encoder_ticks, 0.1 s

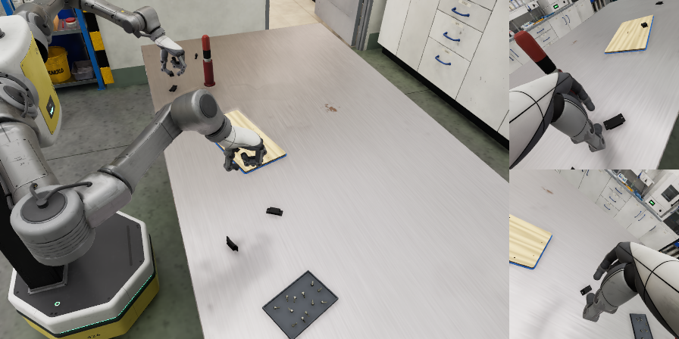R joints 39 84 -36 126 59 -69 56, 598 -382 154, 0 1 -100, 100 0 0, 15, tips 16 28 122, 18 73 123, 7 47 80, -11 43 71. L joints 22 91 -36 128 84 -39 18, 513 351 57, -10 -18 -98, -86 51 -1, 15, tips 16 -29 122, 17 -73 124, 7 -47 80, -11 -44 71. Torso joints 595. Base. Camera 406 -1070 794, 22 70 -67, 95 -30 0
2494,2998,1636,3486,2724,1261,2688,15,16,28,122,18,73,123,7,47,80,-11,43,71,2303,3080,1644,3507,3000,1605,2249,15,16,-29,122,17,-73,124,7,-47,80,-11,-44,71,595,0,0,2048

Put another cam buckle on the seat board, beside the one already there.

2494,2998,1636,3486,2724,1261,2688,15,16,29,122,17,72,123,7,47,80,-10,44,71,2296,3071,1639,3520,2966,1607,2274,16,15,-28,123,17,-73,124,7,-47,81,-11,-44,71,595,0,0,2048
